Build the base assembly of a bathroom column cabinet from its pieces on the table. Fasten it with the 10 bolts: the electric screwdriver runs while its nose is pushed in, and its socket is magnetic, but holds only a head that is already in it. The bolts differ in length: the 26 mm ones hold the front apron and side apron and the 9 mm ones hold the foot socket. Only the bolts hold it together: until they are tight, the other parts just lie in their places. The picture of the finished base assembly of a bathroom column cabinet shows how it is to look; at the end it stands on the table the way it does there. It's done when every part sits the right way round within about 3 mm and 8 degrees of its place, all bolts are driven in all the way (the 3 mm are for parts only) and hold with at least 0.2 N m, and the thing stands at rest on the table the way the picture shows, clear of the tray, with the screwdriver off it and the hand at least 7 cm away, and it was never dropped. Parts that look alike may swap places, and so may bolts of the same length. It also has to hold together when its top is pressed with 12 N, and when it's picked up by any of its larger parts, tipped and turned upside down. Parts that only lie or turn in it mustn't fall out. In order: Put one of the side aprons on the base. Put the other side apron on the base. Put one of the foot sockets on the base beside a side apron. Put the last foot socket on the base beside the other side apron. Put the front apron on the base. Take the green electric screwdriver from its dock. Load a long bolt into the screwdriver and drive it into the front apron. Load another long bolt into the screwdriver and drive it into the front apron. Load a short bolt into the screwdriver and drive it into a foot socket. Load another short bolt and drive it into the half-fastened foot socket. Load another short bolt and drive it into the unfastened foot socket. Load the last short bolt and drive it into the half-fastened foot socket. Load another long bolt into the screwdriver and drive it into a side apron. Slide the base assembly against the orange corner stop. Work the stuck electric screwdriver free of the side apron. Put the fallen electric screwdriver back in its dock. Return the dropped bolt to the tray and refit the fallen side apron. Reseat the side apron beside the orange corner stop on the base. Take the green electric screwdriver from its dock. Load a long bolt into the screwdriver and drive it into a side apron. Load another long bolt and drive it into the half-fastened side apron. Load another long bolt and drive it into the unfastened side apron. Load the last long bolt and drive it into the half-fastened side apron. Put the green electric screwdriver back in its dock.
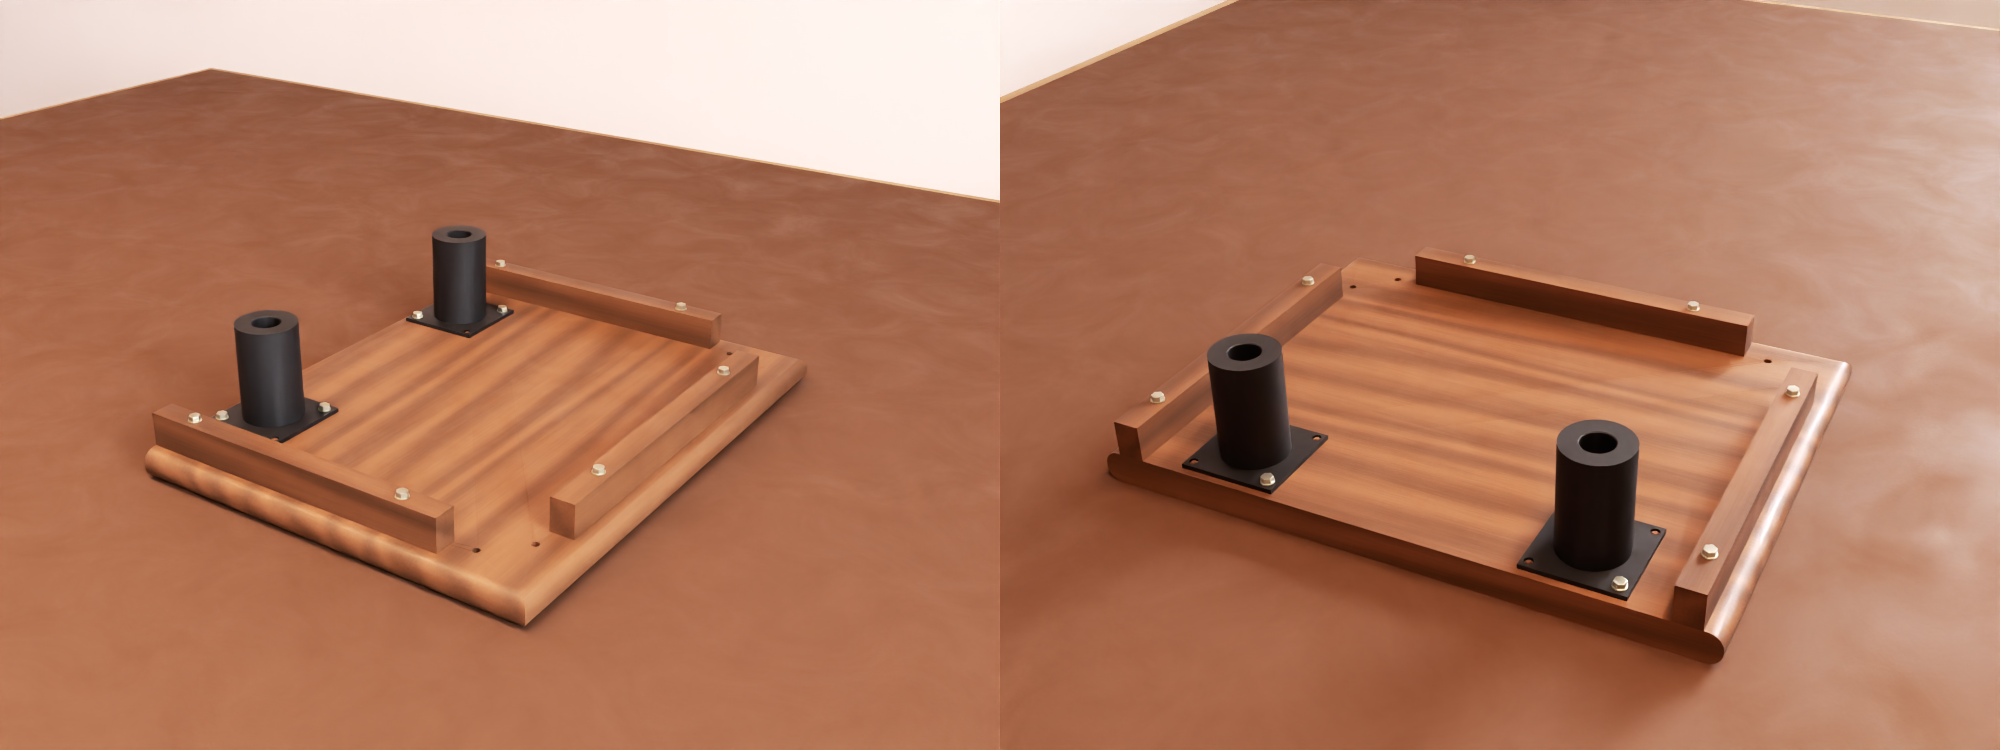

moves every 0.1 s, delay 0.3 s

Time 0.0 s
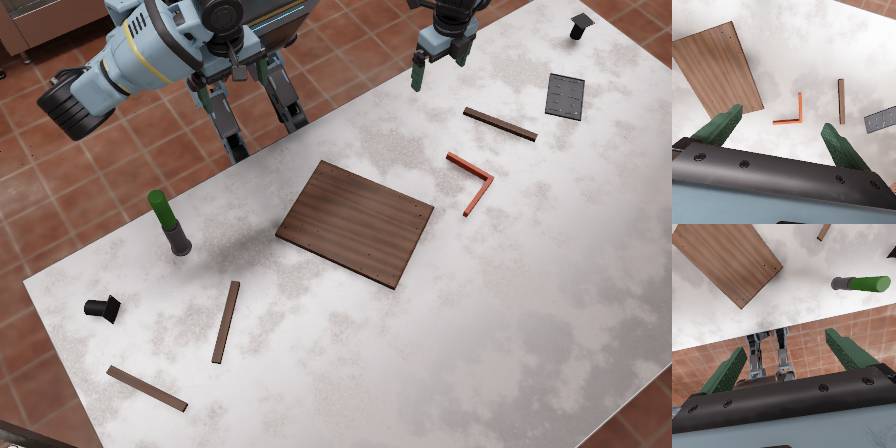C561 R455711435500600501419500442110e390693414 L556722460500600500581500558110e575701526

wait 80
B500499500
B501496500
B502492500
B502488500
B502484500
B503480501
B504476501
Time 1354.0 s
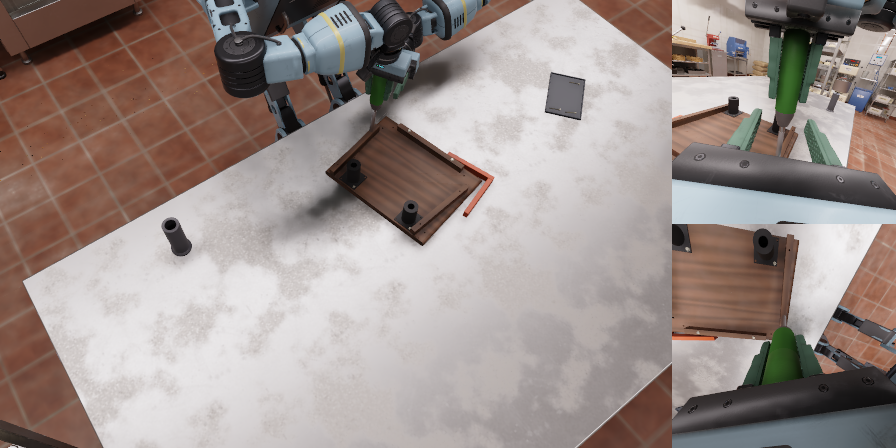C561 R527757477496600503407495536033e458702446 L530762484464502407407503536060e612745578

R501500498
hold
R501500499
hold
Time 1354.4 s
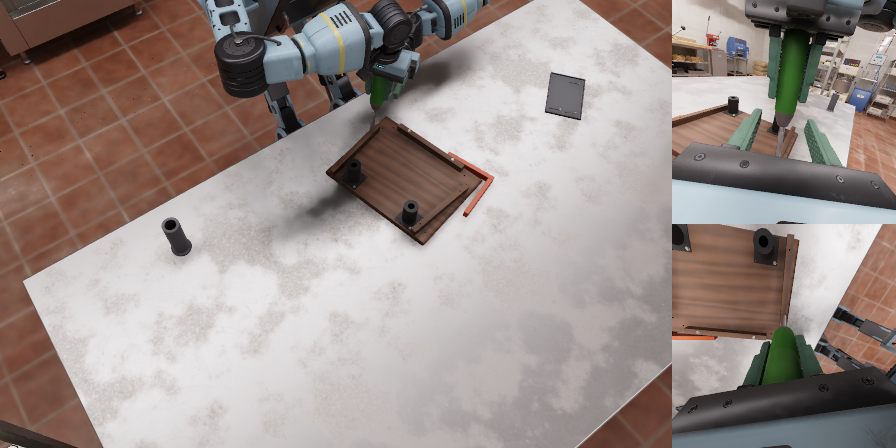C561 R528757477496600503407495536033e458702446 L530762484464502407407503536060e612745578

R501500499497500495500
hold
hold
hold
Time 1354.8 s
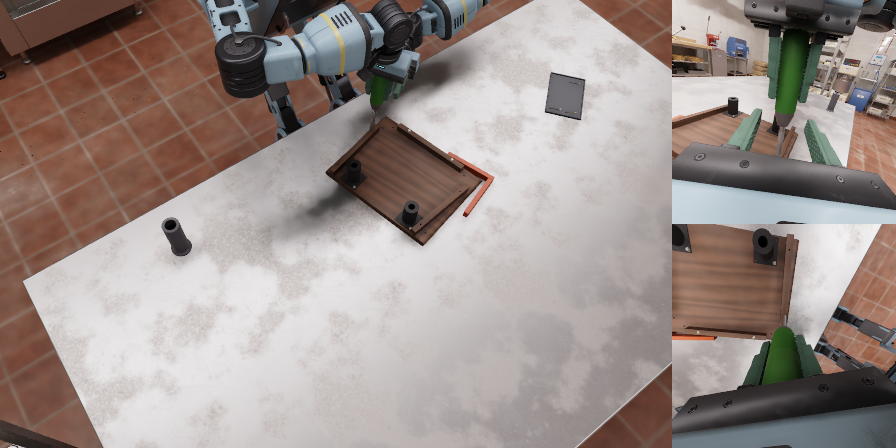C561 R528757477495600503407494536033e459702446 L530762484464502407407503536060e612745578

hold
hold
hold
hold
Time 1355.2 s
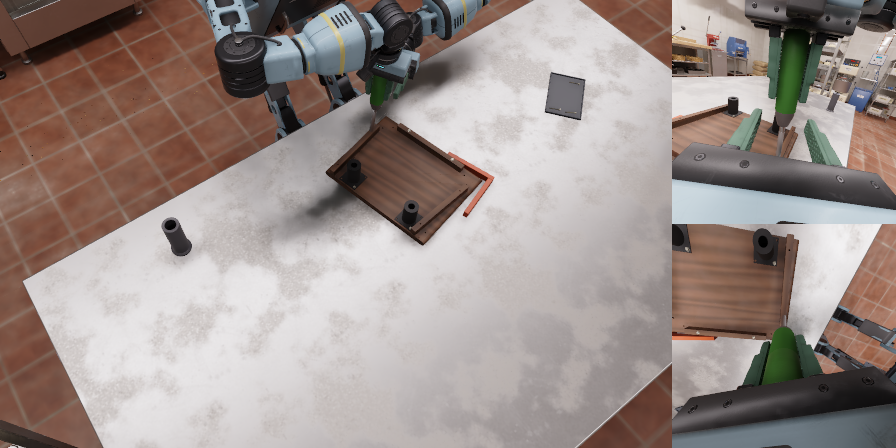C561 R527757477496600503407495536033e458702446 L530762484464502407407503536060e612745578

hold
hold
hold
hold
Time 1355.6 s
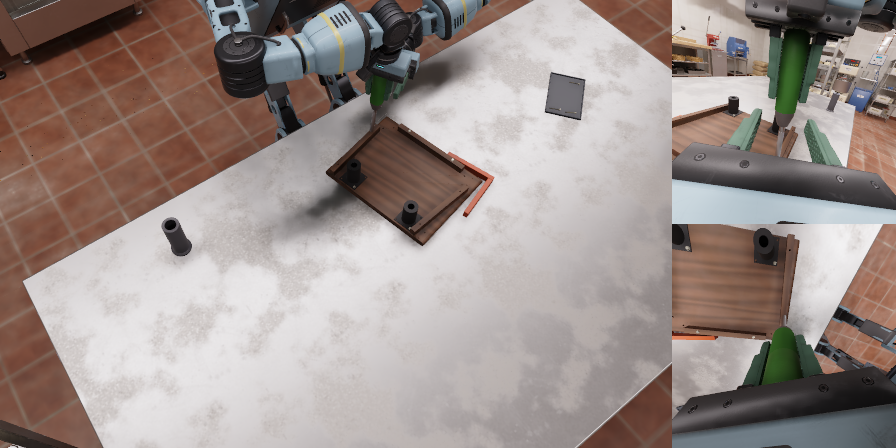C561 R527756477496600502407496536033e458702446 L530762484464502407407503536060e612745578

hold
hold
hold
R501500499497500495490
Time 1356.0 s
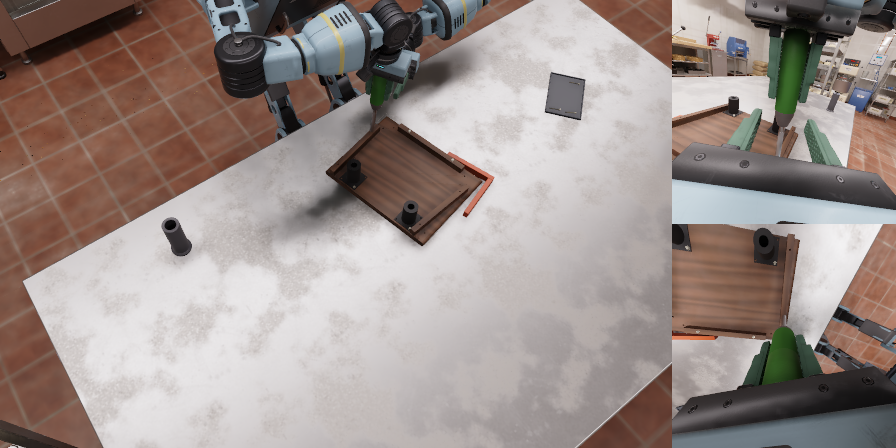C561 R527757477496600503407496536033e458702446 L530762484464502407407503536060e612745578

R501501498497500496467
R501500498
R501500498
hold
